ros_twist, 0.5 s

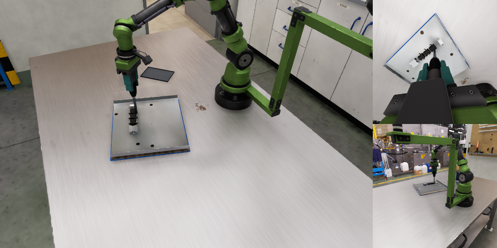R 431 -77 154, 0 0 -100, -71 -70 0, 30. Camera 634 802 752, -33 -66 -67, -90 44 0

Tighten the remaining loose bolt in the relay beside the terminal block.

twist: {linear: {x: 0.003, y: 0.001, z: 0.047}, angular: {x: 0.00, y: 0.00, z: 0.00}}
gripper: {position: 0.000}
